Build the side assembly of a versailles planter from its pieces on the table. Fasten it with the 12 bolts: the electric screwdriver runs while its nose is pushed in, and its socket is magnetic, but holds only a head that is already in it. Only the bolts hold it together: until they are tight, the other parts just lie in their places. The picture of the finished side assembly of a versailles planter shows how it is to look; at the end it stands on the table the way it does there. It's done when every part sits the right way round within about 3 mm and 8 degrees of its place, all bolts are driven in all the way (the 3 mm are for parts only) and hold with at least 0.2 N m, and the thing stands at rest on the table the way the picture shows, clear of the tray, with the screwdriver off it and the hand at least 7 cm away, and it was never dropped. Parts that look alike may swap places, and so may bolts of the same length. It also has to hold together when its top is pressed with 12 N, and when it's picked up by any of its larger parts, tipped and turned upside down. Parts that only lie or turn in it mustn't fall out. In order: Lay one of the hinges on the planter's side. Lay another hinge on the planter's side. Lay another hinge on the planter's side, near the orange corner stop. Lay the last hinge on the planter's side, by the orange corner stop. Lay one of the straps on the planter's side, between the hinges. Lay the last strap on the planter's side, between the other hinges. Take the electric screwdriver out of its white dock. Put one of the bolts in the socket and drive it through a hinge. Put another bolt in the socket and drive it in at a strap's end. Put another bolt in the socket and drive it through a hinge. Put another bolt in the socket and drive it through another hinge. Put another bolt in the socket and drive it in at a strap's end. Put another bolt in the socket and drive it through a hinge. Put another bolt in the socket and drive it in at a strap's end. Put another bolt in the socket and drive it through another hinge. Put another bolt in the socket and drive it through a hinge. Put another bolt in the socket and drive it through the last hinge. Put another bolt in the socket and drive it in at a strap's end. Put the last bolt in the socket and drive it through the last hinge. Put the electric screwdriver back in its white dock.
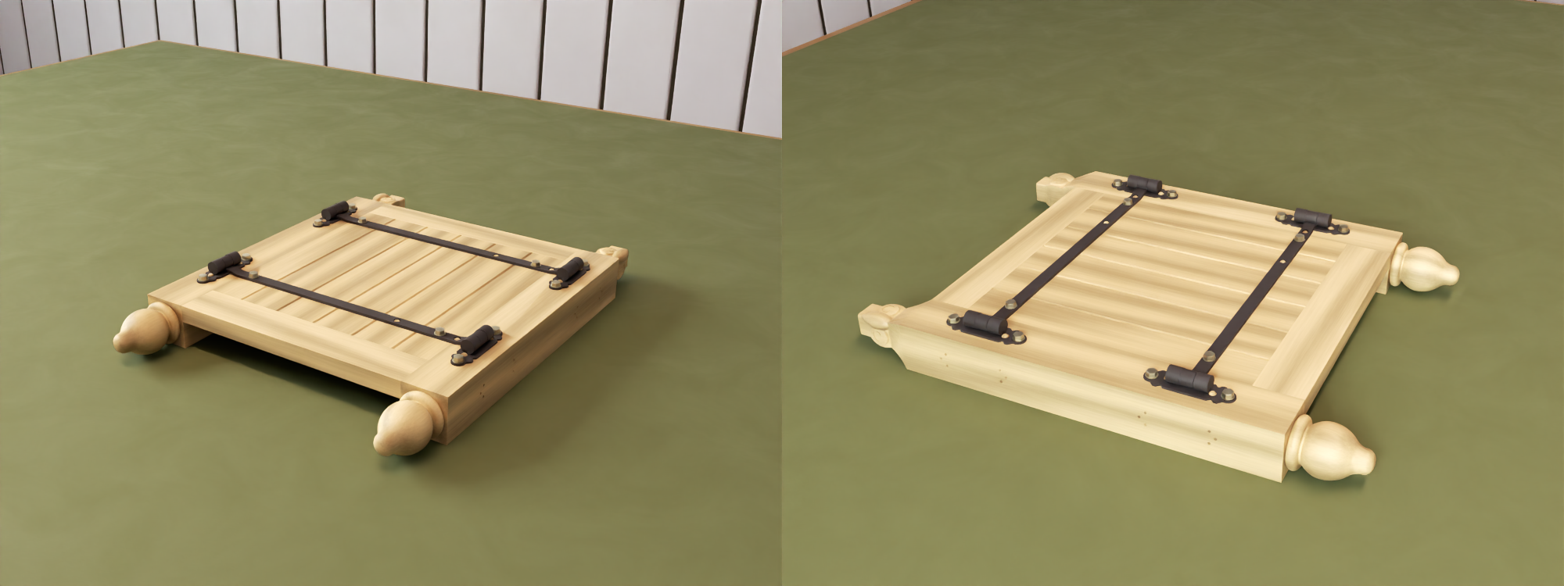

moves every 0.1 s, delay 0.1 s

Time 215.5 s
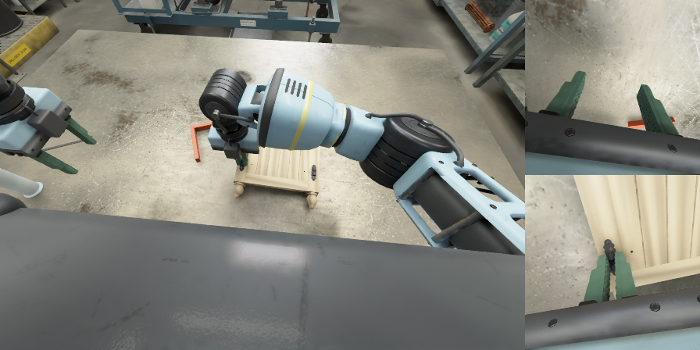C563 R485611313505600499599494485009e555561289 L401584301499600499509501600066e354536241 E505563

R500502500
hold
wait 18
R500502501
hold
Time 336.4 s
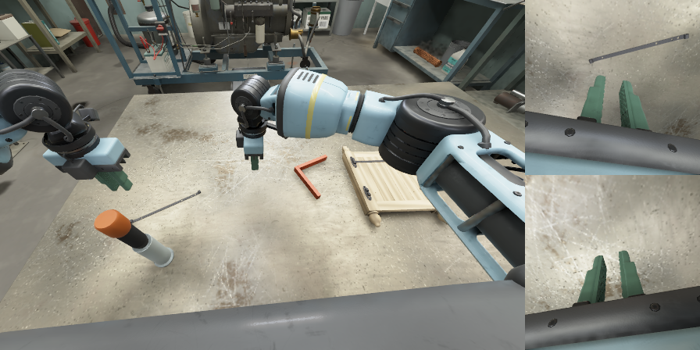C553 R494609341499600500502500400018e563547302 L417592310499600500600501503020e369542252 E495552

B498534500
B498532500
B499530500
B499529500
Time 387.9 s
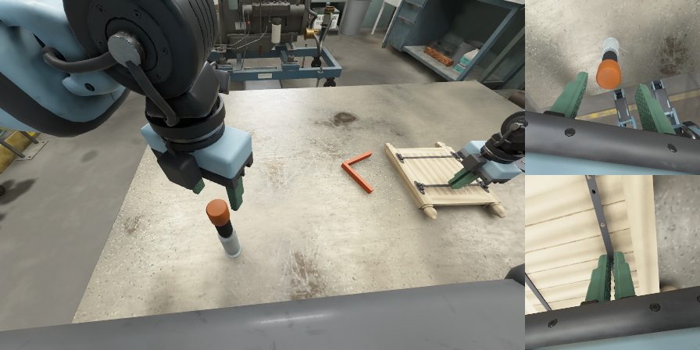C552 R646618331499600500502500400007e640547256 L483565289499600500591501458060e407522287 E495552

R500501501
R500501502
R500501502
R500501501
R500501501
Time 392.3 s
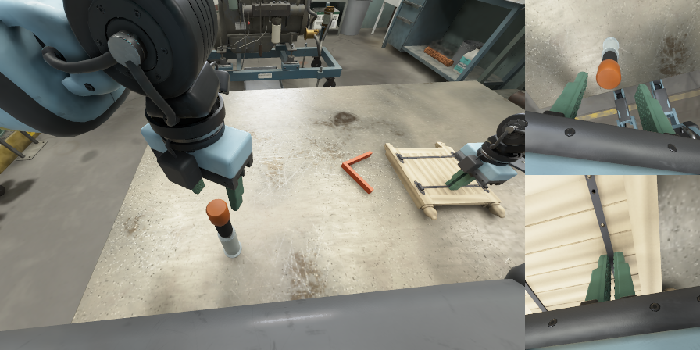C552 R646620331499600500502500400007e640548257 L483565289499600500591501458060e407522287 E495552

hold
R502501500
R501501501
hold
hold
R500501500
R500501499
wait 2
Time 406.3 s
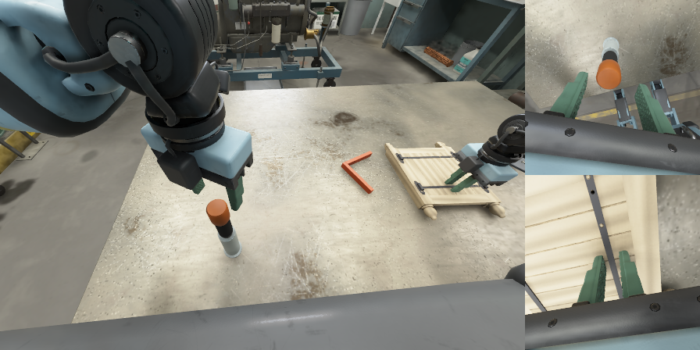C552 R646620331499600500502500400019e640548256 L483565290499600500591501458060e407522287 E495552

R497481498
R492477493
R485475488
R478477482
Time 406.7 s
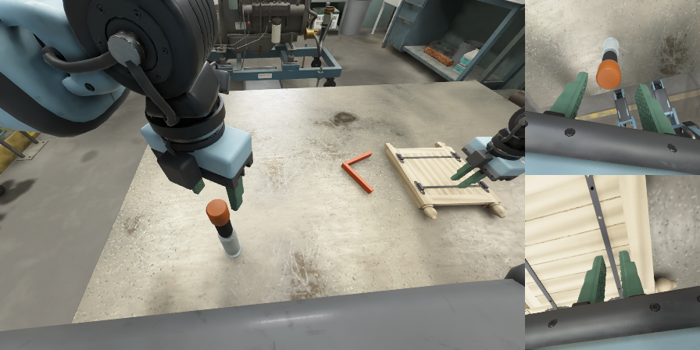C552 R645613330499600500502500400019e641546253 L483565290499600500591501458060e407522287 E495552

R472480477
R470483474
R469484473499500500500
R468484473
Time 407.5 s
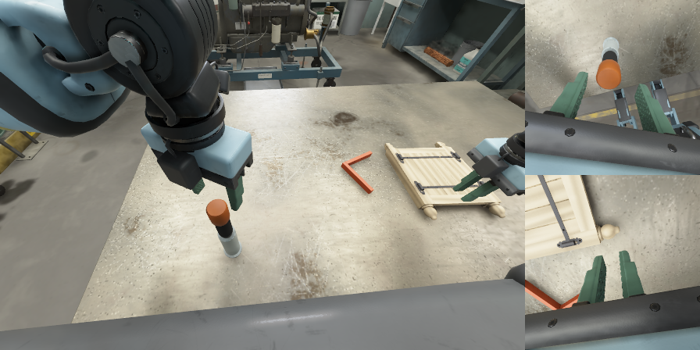C552 R619596308500600501502501400019e647541236 L483565289499600500591501458060e407522287 E495552

R486493488
R492496493
hold
R499500500
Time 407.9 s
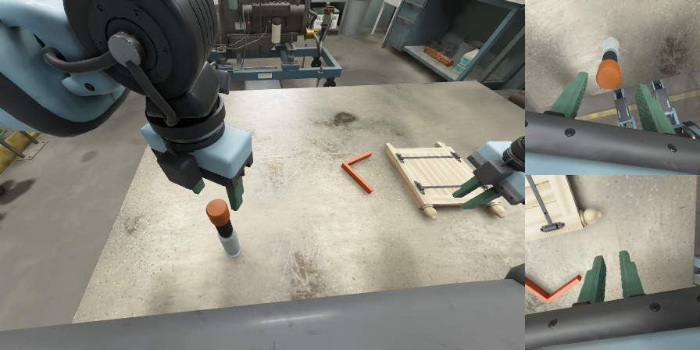C552 R612593303500600500502500400019e647541233 L483565290499600500591501458060e407522287 E495552

hold
hold
hold
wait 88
L500501500500500500496
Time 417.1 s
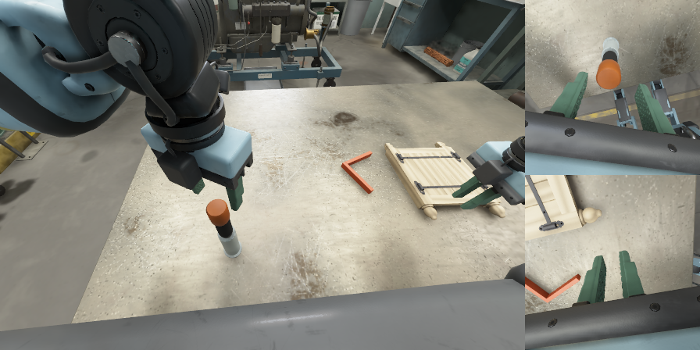C552 R612593303500600500502500400019e647541233 L483565290499600500591501458060e407522287 E495552

L499504499
L498509498
L497517497
L497524497
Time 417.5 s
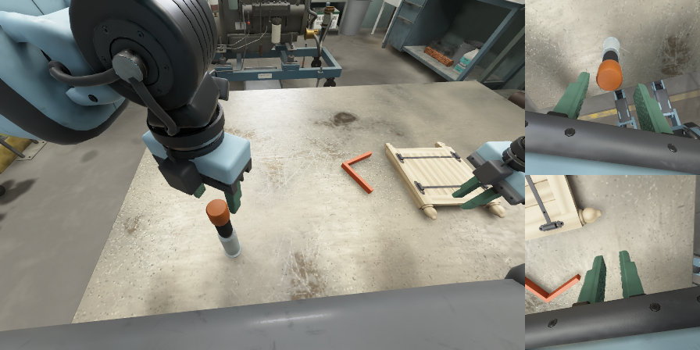C552 R612593303500600500502500400019e647541233 L482567289499600500591501458056e406523287 E495552

L498528498
L498529499
L498529499
L499527500
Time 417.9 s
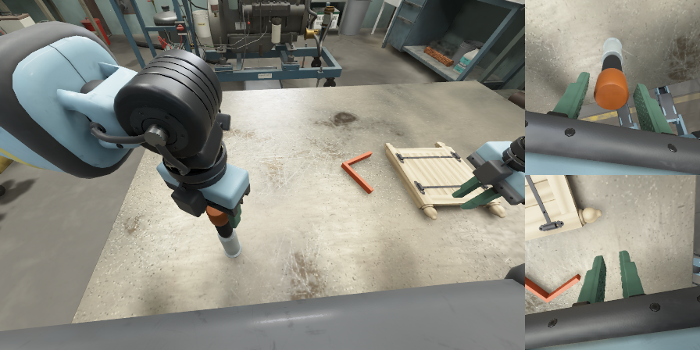C552 R612593303500600500502500400019e647541233 L481580288499600500591501458056e404530287 E495552

L500524501
L500519501
L500513500
L500508500
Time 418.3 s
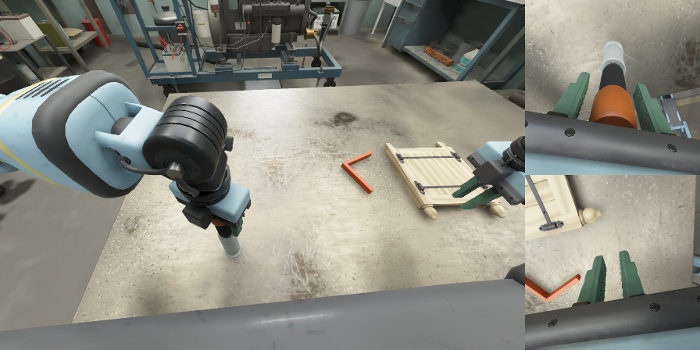C552 R612593303500600500502500400019e647541233 L481590288499600500591501458056e404536288 E495552

L500506500
L500506501
L500504501
L500502500
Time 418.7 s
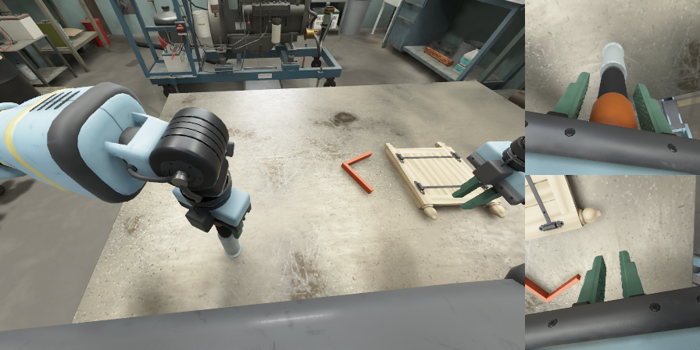C552 R612593303500600500502500400019e647541233 L481592288499600500591501458056e404538288 E495552

L500502499500500500460
L500502500499500500460
L499502500499500500460
L499502500500500500462
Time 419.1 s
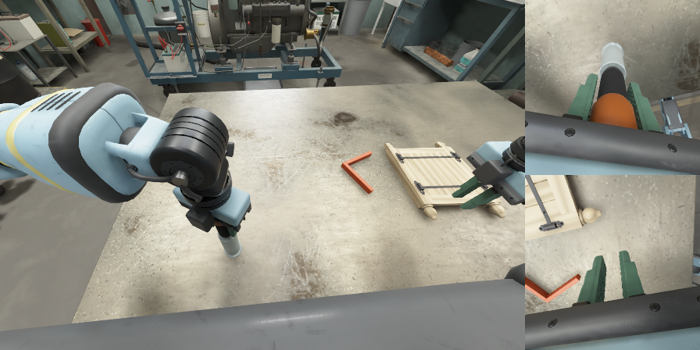C552 R612593303500600500502500400019e647541233 L481592289499600500591501458038e404539288 E495552

hold
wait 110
L500500500
L500497500
L500492500e501491500
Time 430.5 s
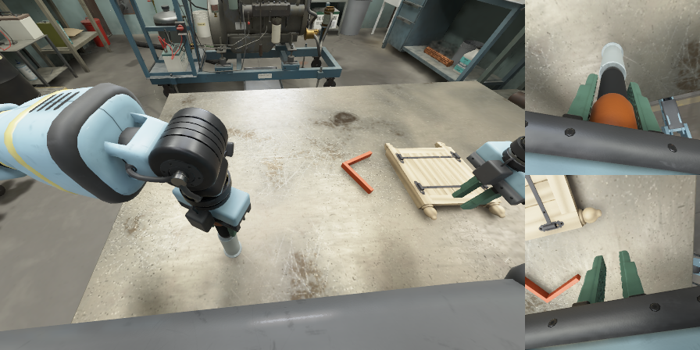C552 R612593303500600500502500400019e647541233 L481592288500600500591500458038e404539288 E495552

L500485500
L501477500
L501472500
L500468500
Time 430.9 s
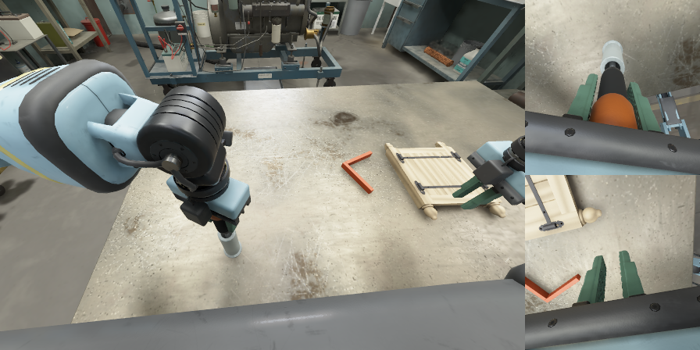C552 R612593303500600500502500400019e647541233 L481585288499600500591501458038e404534288 E495552

L499466500
L499464500
L499464500
L500468499
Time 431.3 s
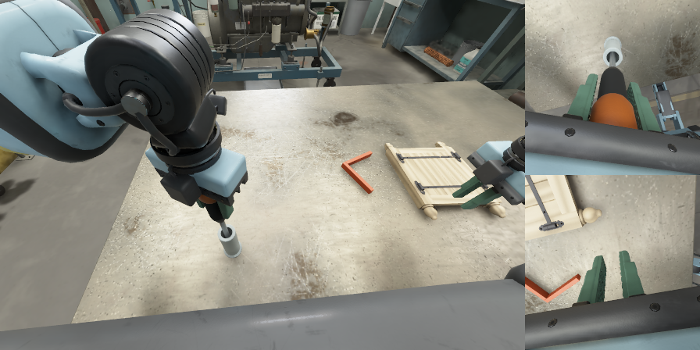C552 R612593303500600500502500400019e647541233 L481570288499600500591501458038e404526287 E495552

L500473499
L500480500
L500487501
L500494501
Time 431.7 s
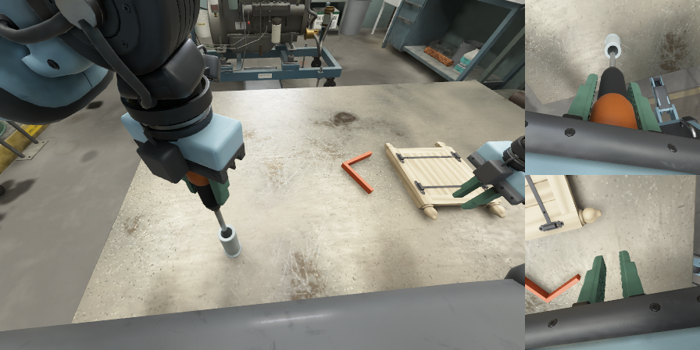C552 R612593303500600500502500400019e647541233 L481559288499600500591501458038e405520286 E495552

hold
hold
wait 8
B500498500
B500495500
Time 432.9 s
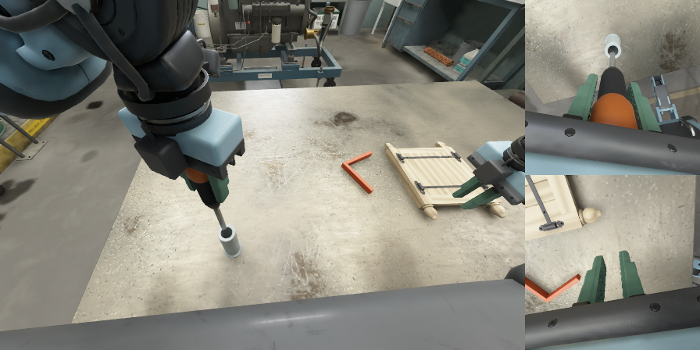C552 R612593303500600500502500400019e647541233 L481559288499600500591501458038e405520285 E495552

B501493500
B501491500
R500500500 B501489500
B501487500
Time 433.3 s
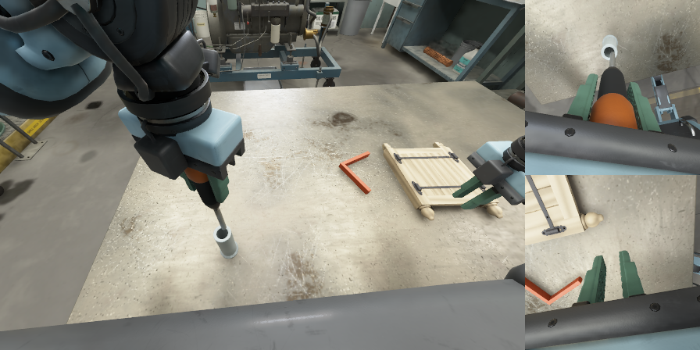C552 R612590303500600500503500400019e647538234 L481556288499600500591501458038e405517284 E495552

B502485500
B502483500
B502481500
B502479500
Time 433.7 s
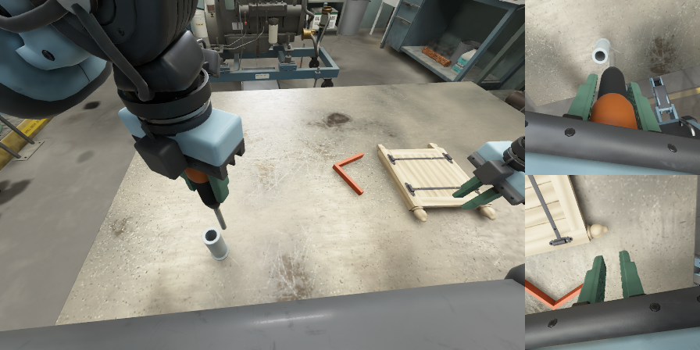C552 R615593309500600500504500400019e651541241 L484559293499600500591501460038e408520288 E495552

B502477500
B502475500
B502474500
B503472500
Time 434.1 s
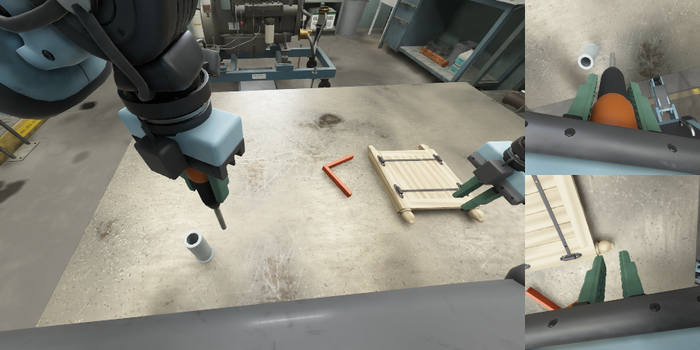C552 R612592305500600500503500400019e648540237 L481558290499600500591501459038e405519286 E495552

B503471500
B503470500
B503468500
B503466500
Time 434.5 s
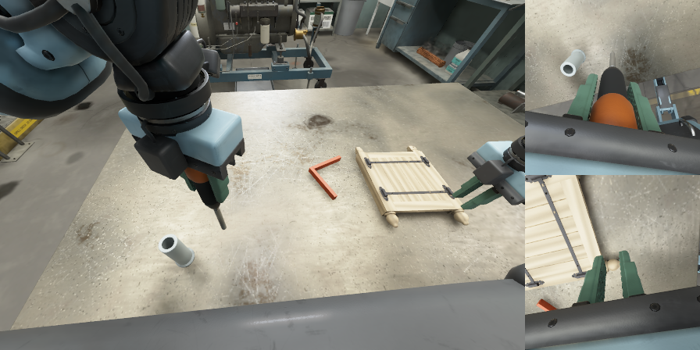C552 R611595306500600500502500400019e646543236 L479561291499600500591501458038e404522288 E495552

B503465500
B504465500
B504464500
B503463500
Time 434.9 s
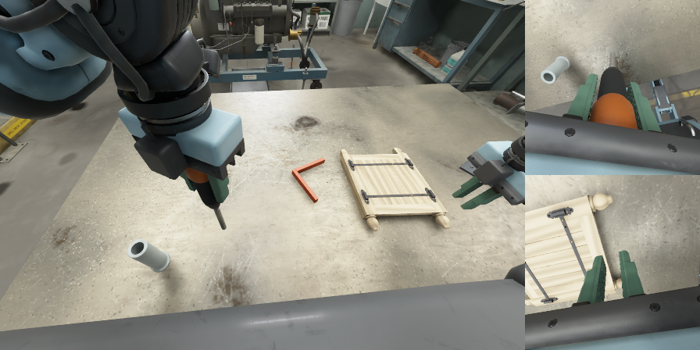C552 R613591303500600500503500400019e648539234 L482557288499600500591501458038e406518285 E495552

B503462500
B504461500
B504461500
B504461500
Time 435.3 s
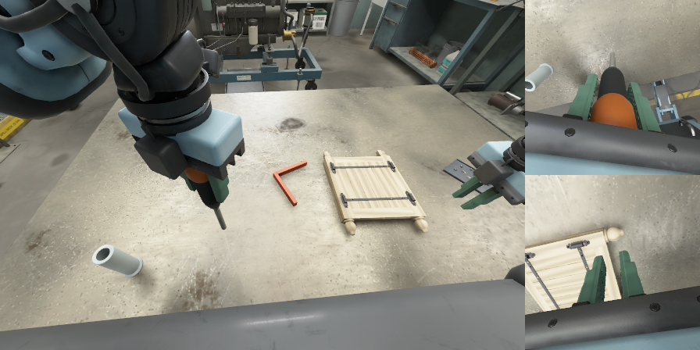C552 R613593304500600500502500400019e648541235 L482559290499600500591501458038e407520287 E495552

B504461500
B504460500
B504460500
B504460500
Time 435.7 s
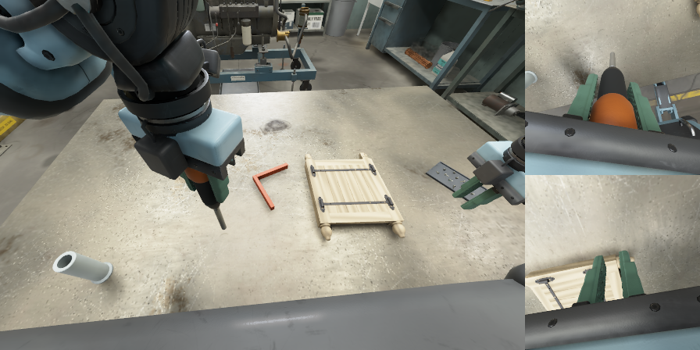C552 R615593304500600500503500400019e650541235 L483560289499600500591501459038e408520285 E495552

B503460500
B503461500
B504462500
B504462500
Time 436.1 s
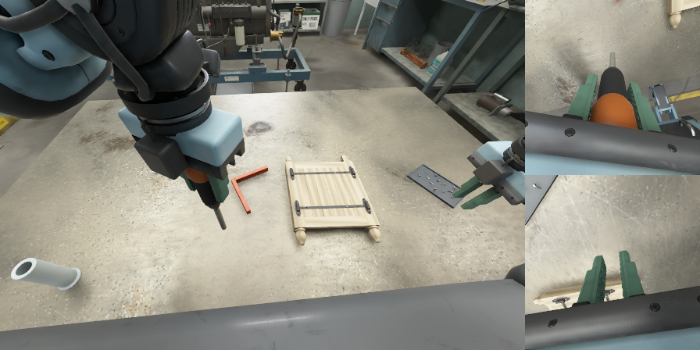C550 R613590305500600500501500400019e647538235 L482556292499600500590501457038e406517289 E495552

B504462500
B504463500
B503464500
B503465500
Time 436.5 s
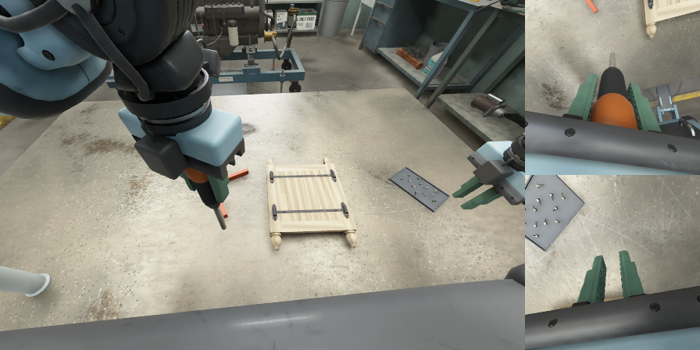C551 R613591304500600500503500400019e648539234 L482557289499600500591501458038e406518285 E495552

B503467500
B503468500
B503469500
B503470500
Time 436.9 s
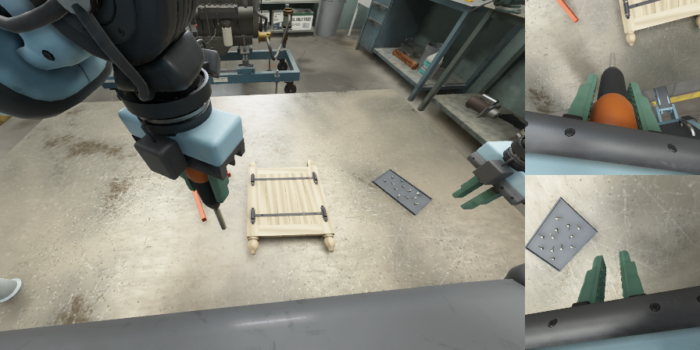C551 R614592304500600500503500400019e649540235 L483558290499600500591501458038e407519286 E495552

B503471500
B503473500
B502475500
B502476500
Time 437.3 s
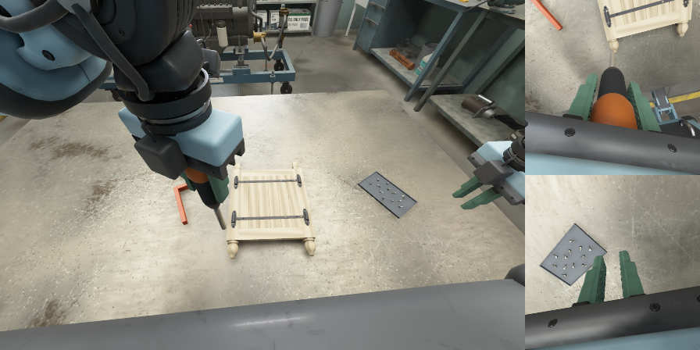C552 R614594304500600500504500400019e650541235 L483559288499600500591501459038e407520283 E495552

B502478500
B502480500
B502482500
B502484500
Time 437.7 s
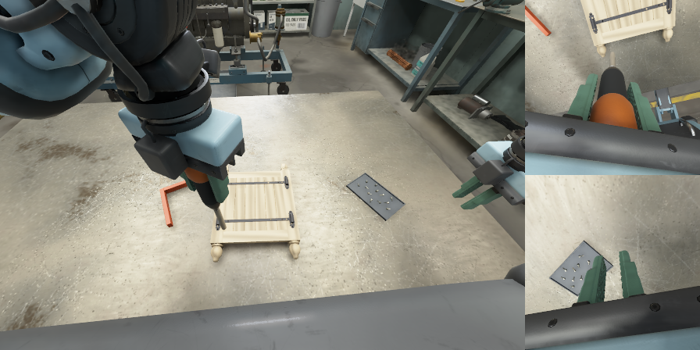C553 R614595304500600500503500400019e649542235 L483561289499600500591501458038e407522285 E495552

B501486500
B501489500
B501491500
B501492500
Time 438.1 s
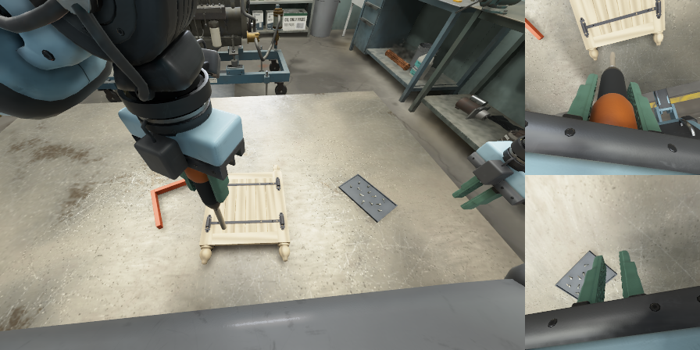C553 R614594302500600500503500400019e649542233 L483560287499600500591501459038e407521283 E495552

B501494500
B500496500
hold
hold
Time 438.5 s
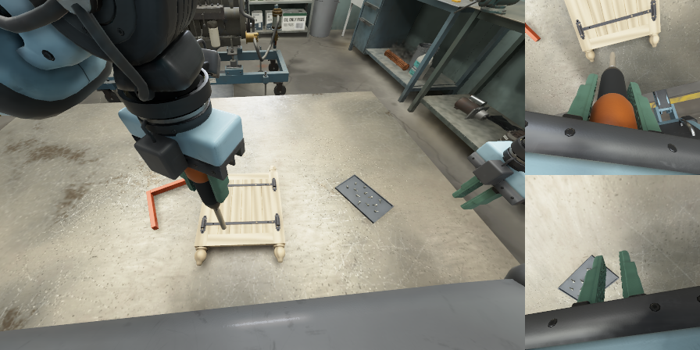C551 R613591306500600500503500400019e648539237 L481557290499600500591501459038e406518287 E495552

hold
hold
hold
hold
hold
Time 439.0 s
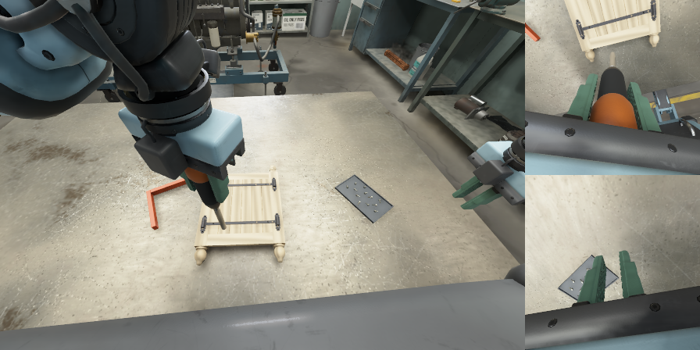C551 R613591306500600500503500400019e648539237 L481557290499600500591501459038e406518287 E495552

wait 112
R500500500500500500503
R499501501500497500500 L500500504500499500500
R498501502500493500497 L499502510500498500500
R497502504501487499500 L498504520500497500500
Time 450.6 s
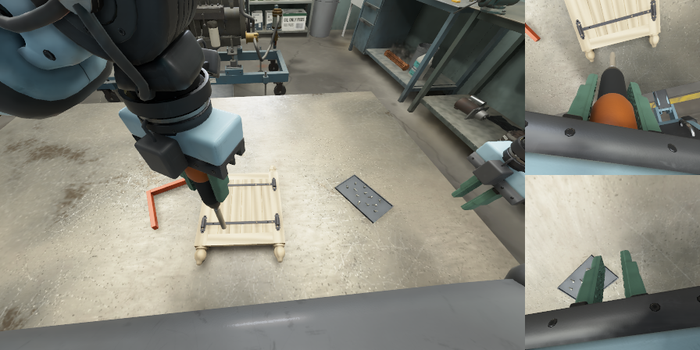C551 R612591306500600500505500400022e648539237 L481557291499600500591501459038e406518287 E495552

R495504506501481499500 L497507528500495500500
R493505509501475499500 L497509535500493500500
R492505511501471498497 L498510540500492500500
R492505511501470498507 L497510542501492500500
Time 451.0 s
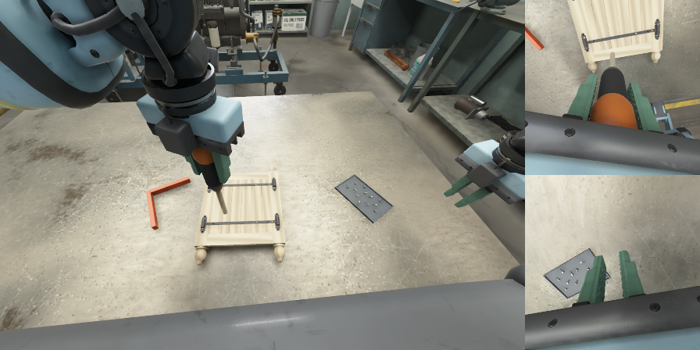C551 R610593309501600501532501405019e647540240 L480560303499600500594500466038e406521288 E495552

R492506510501469498500 L496509543501492500500
R491506510501469498500 L497508539501493500500
R491507511501469498500 L498507534501494500500
R492507511501469498500 L500504525501495500500
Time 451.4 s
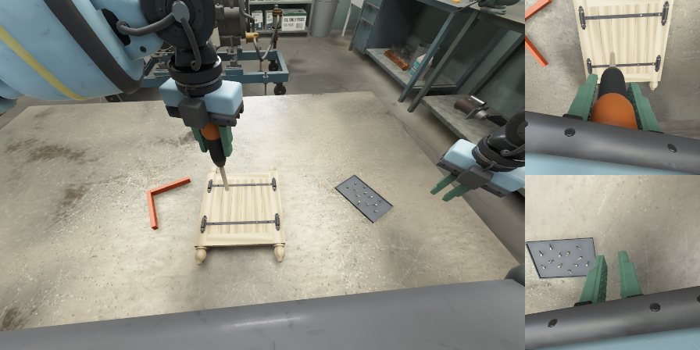C551 R606595313503600504572500430016e646541246 L478565321499600499597501478038e409525290 E495552

R493506510501470497503 L500502516500496500500
R492505510501469497500 L500500508
R492505510500469497497
R492505510500470497500e496500512
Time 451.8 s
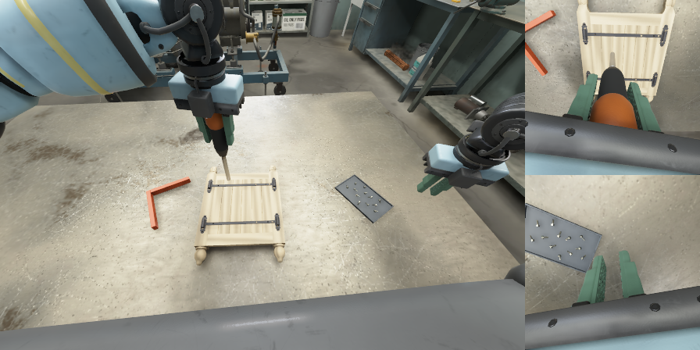C551 R603598317505600507596497471019e645542251 L478567329499600499599501483038e412526291 E495552

R492506510500469496497
R493506510500469496497
R492507509500469496500
R491507510500469496500
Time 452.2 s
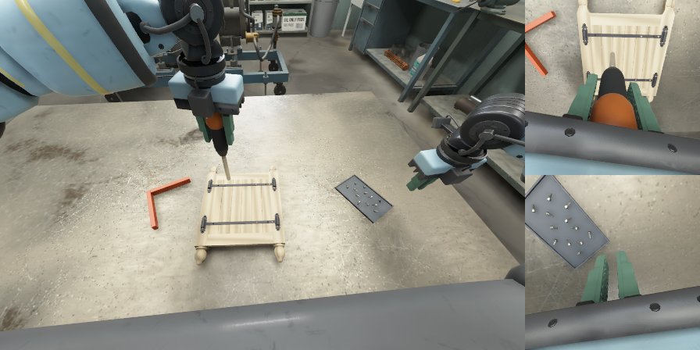C551 R600601322507599509598492518013e643543256 L478567329499600500599501483038e412526291 E495552

R491507509499470496500
R491506509499470496500
R491505510499469495500e494500512
R492505510499469495503
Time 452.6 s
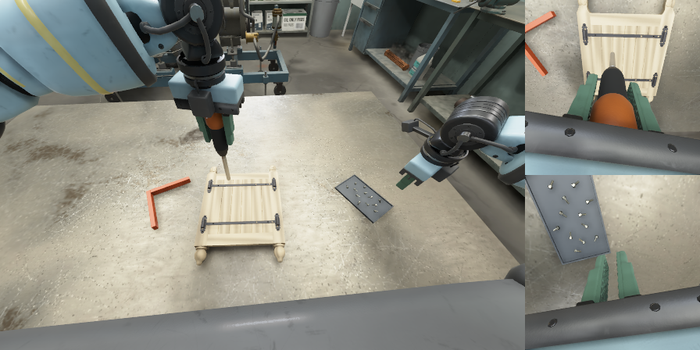C551 R596604326508599511578487561013e641545261 L478567329499600500599501483038e412526291 E495552

R492505510499470495500
R492507509499470495497
R492506510499470495500
R492506510498470494497
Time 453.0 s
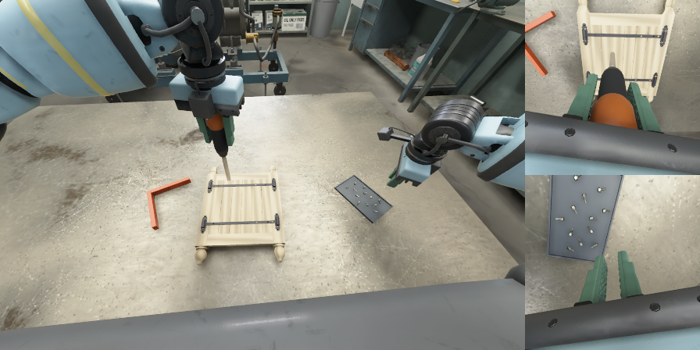C551 R593607331510599514541483590013e638546266 L478568329499600500599501483038e412526291 E495552

R491506511498469494500e492500513
R491506511498469494500
R492505511498470494500
R491506510498470494500
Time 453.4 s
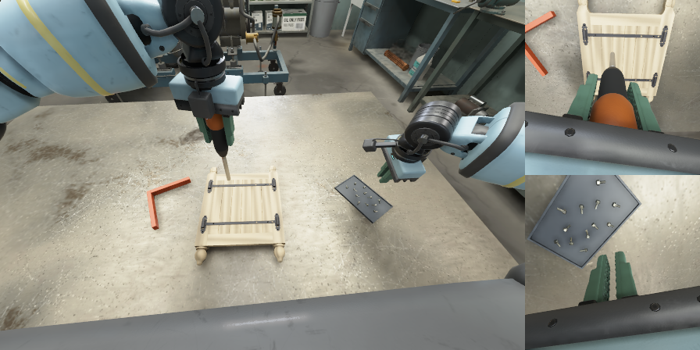C551 R589610336512598516494485599009e634547271 L478567329499600500599501483038e412526291 E495552

R491506509498470493500
R491506510498470493500
R491506511498470493500
R492507510498473494500e492499511
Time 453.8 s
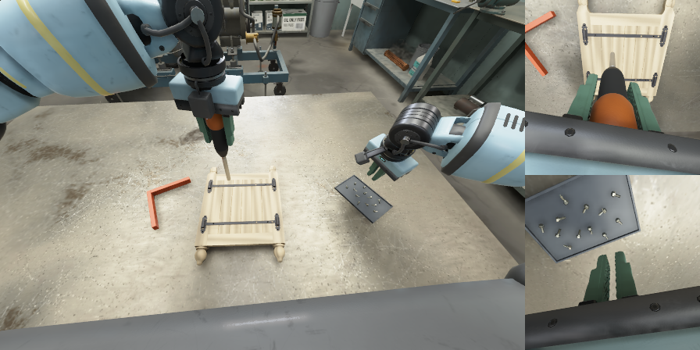C551 R585612341514597519450491586009e631548276 L478567329499600500599501483038e412526291 E495552

R493509508498477495500
R496509506498483496500
R497508504499489497500
R499507501500495498500
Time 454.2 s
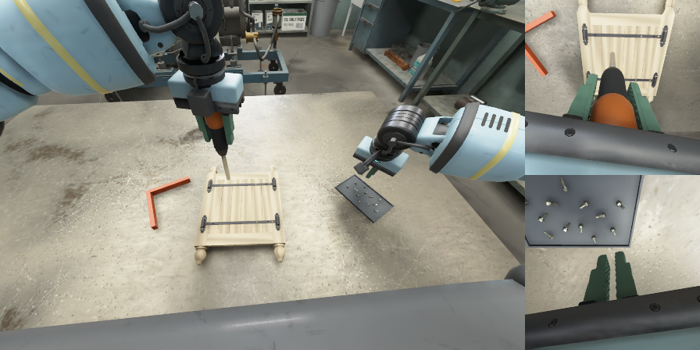C551 R582615344515597521422499563009e628548280 L478566329499600500599501483038e412526291 E495552

R500505500
hold
R501501500
hold
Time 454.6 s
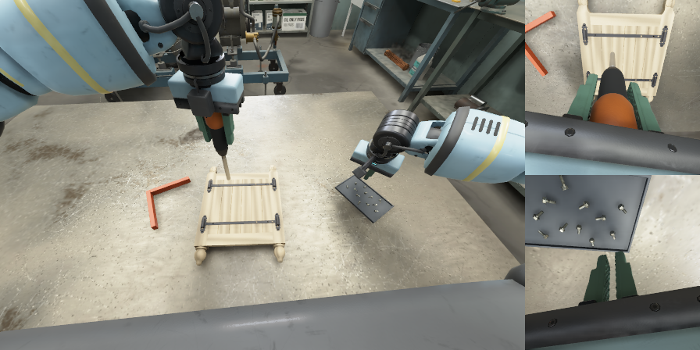C551 R582617345516596521420500559009e627548280 L478566329499600500599501483038e412526291 E495552

R500500499
hold
hold
hold
